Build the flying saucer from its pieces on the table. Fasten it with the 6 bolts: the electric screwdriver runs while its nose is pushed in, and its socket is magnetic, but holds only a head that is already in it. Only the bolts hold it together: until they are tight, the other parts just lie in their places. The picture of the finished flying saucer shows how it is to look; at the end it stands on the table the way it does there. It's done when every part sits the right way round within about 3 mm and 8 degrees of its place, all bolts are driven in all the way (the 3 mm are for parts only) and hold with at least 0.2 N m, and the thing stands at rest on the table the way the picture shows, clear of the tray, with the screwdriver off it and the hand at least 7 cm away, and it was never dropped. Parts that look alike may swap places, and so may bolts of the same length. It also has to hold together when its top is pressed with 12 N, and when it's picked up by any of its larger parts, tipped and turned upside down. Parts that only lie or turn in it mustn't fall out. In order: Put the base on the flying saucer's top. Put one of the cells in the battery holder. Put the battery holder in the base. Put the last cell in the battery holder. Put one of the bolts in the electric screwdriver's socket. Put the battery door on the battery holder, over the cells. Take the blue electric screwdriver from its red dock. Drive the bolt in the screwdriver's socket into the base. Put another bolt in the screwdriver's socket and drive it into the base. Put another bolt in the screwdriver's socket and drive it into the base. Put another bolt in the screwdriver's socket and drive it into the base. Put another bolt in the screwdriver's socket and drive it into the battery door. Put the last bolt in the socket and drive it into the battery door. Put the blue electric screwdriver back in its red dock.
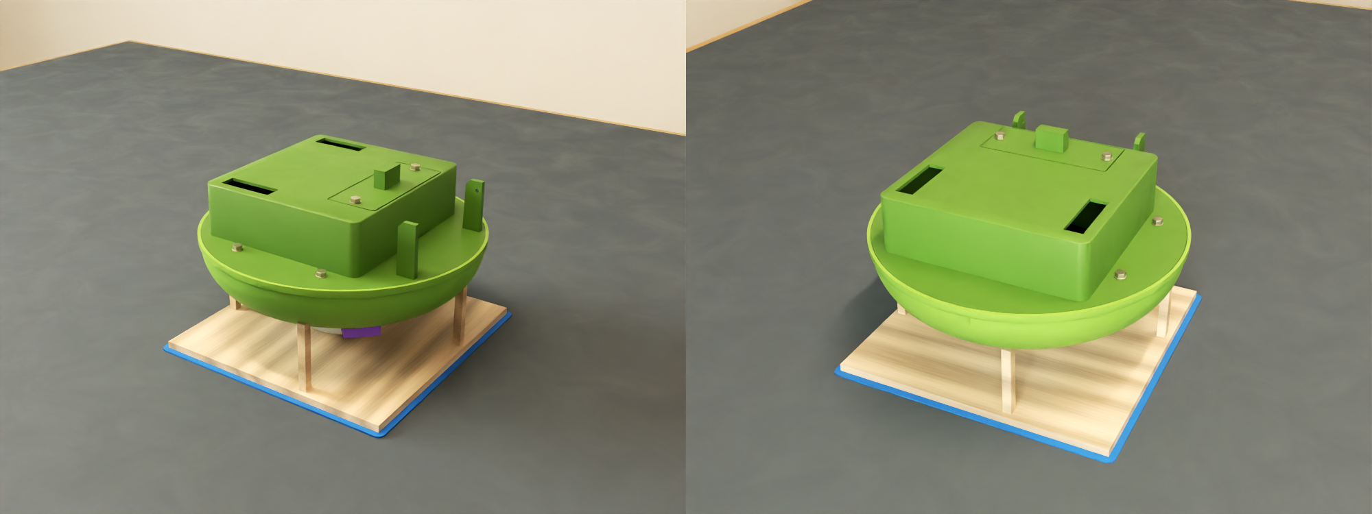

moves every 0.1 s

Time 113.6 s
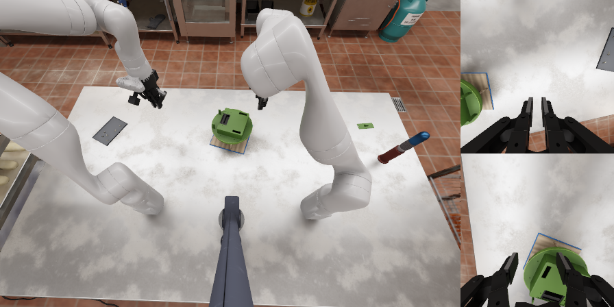C564 R537661394501600501512501401060e523553320 L430649379500600501404500530014e394532318

R551511517500486500500
R550511516500486500500
R549509517501486500500
R549510517501486500500e522501529
R550510517500486500500
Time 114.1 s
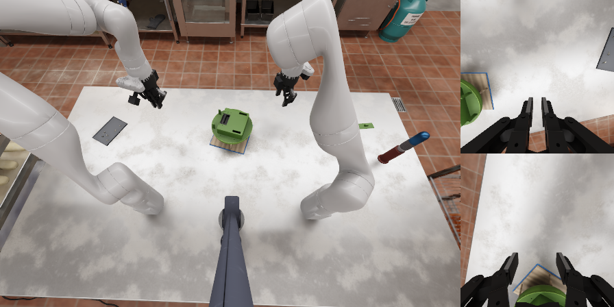C564 R563667403500600501538501407060e535552336 L430649379500600501404500530014e394532318

R549511517500486500500
R549510517501486500500
R550510516501486499500
R550510516500486499500
R549510516500486500500e531509528
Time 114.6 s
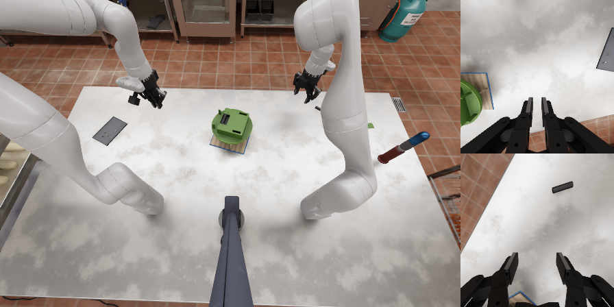C564 R589672413501600501561500420060e550555352 L430649379500600501404500530014e394532318

R549510516500486501500
R548512516501486500500
R545514515501487500500
R538518512500489500500
R527521508500492500500
